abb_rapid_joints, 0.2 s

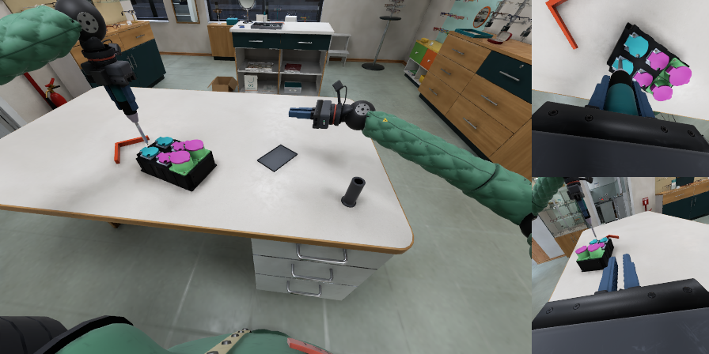R joints 62 47 -64 111 -53 27 -52, 763 -7 207, 17 98 -10, 98 -18 -1, 11. L joints 99 75 -84 109 96 -102 35, 672 510 246, 0 0 -100, -1 -100 0, 36. Torso joints 527. Base. Camera 142 12 528, 69 8 -72, 12 -99 0
T_ROB_R: MoveAbsJ [62.3,46.5,-63.9,110.6,-52.5,27.1,-52.2], vmax, fine, tool0;
T_ROB_R: g_MoveTo 10.9;
T_ROB_L: MoveAbsJ [99.0,75.1,-84.5,109.2,96.4,-102.4,34.5], vmax, fine, tool0;
T_ROB_L: g_MoveTo 35.6;
Set_torso [527.1];
Set_base [0.0,0.0,0.0];

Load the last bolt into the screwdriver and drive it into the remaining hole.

T_ROB_L: g_MoveTo 29.1;
